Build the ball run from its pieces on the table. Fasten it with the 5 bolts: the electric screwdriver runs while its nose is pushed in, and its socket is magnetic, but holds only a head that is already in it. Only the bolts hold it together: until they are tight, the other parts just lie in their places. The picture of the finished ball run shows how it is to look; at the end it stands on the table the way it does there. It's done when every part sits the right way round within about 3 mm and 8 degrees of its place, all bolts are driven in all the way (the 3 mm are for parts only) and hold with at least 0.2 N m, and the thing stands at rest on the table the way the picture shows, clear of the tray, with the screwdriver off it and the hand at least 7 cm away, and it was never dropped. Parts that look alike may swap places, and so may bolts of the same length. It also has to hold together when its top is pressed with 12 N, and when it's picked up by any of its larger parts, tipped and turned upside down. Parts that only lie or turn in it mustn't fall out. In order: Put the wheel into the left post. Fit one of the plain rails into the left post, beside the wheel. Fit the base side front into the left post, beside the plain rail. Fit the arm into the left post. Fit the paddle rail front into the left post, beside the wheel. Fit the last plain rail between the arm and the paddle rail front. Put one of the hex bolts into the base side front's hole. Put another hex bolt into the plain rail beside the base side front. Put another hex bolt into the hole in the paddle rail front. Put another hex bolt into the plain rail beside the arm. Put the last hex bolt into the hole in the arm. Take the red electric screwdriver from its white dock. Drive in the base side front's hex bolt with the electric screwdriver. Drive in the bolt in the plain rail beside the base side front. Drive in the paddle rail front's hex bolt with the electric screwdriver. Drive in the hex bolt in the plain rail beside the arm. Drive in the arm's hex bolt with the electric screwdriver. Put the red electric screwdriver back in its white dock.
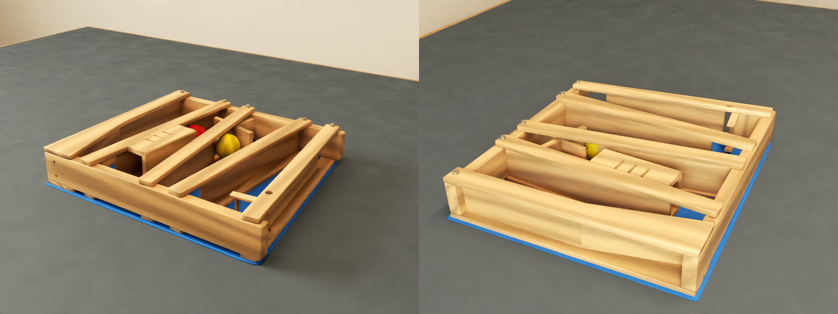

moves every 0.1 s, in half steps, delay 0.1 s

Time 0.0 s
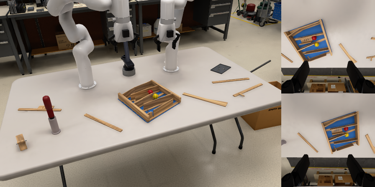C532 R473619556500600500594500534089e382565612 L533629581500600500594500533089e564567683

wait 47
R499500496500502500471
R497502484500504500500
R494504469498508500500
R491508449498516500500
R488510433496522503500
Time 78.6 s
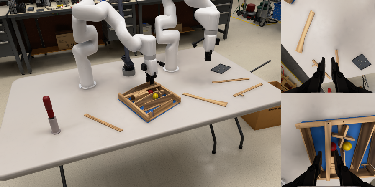C532 R508680577501600500552500415031e417568600 L600651595500600500501500600015e552567688

L477540464500520500500
L466552449500528500500
L458562439500532500500
L453566431500534500500
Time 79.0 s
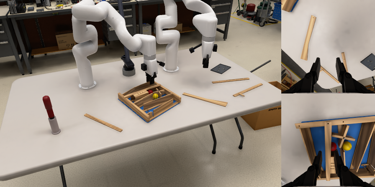C532 R508680577501600500552500415031e417568600 L595660586500600500517500599040e554565681

L452566429500536500500
L453562431498534500500
L451564432498532500500
L455566441498528500500
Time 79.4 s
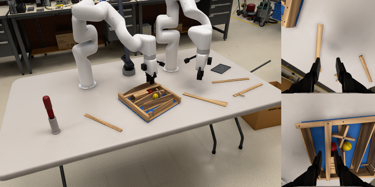C532 R508680577501600500552500415031e417568600 L585674572500600501541499591040e555564663

L466566459498522500500
L479562475498514498500
L490552490498506498500
L495538497498502500500
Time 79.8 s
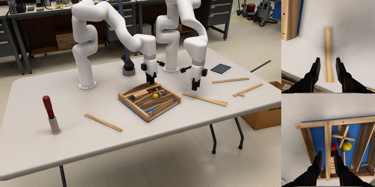C532 R508680577501600500552500415031e417568600 L578687564500600501553499585040e554567648

L500522500
L502508498
L500504500
hold
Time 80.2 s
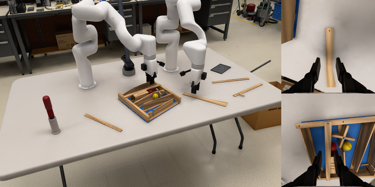C532 R508680577501600500552500415031e417568600 L578691564500600501553500585040e554568644

L500500500
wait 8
L500502500
L502512502
L503526504
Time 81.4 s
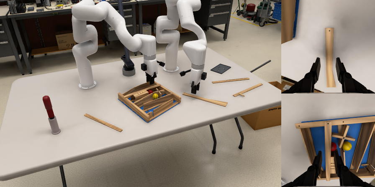C532 R508680577501600500552500415031e417568600 L578691564500600500553500585040e554568644

L503540506
L503544506
L503540506
L502526500498500498500
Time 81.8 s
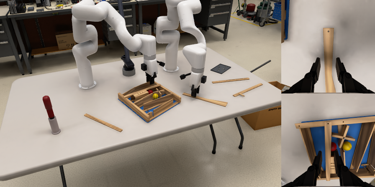C532 R508680577501600500552500415031e417568600 L579699565500600501553500585040e554570639

L500514498
L500508500
hold
L500502500
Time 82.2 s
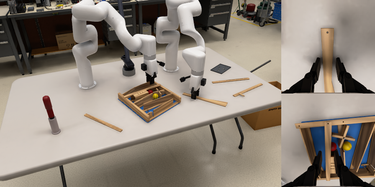C532 R508680577501600500552500415031e417568600 L579702565500600500553500585040e554571637

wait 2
L500502500500500500490
L500502500500500500490
L500502500500500500490
L500502500500500500490
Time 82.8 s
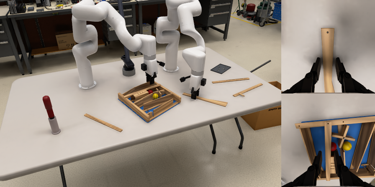C532 R508680577501600500552500415031e417568600 L579702565500600500553500585034e554571637

L500504500500500500481
hold
L500504502
hold
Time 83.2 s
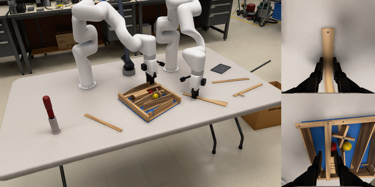C532 R508680577501600500552500415031e417568600 L579702565500600500553500585023e554571637

hold
L500498502
L500488502
L500470500
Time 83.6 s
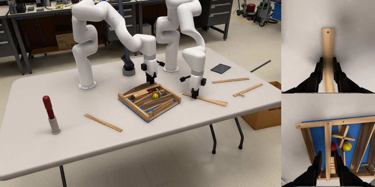C532 R508680577501600500552500415031e417568600 L579702565500600500553500585023e554571637

L501454496
L500456498
L500468500
L500482502
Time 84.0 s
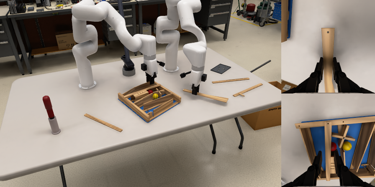C532 R508680577501600500552500415031e417568600 L579694565500600500553500585023e554568643

hold
L500498500
hold
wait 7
R500496500 L496498501500494500500
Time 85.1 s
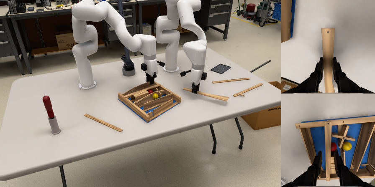C532 R508680577501600500552500415031e417568600 L579692565500600500553500585023e554568644

R498490498 L488492502500484500500
R488482488500504500500 L474486505500468500500
R473478476500508500500 L463480507500450500500
R454476462500512500500 L451472509500432500500
